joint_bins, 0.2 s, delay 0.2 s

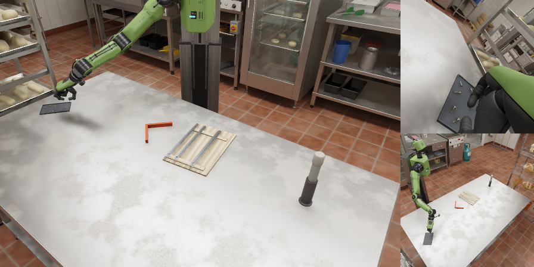R joints 20 45 59 -69 59, 455 -659 56, -12 -15 -98, 27 -96 12, 8, tips 17 30 106, 18 63 108, 6 44 74, -10 40 66. Torso joints 704. Base. Camera 1760 153 845, -80 -7 -59, -8 100 0

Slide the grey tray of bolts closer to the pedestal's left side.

126 126 118 139 130 22 128 128 128 128 128 128 128 128 128 128 128 128 128 128 128 128
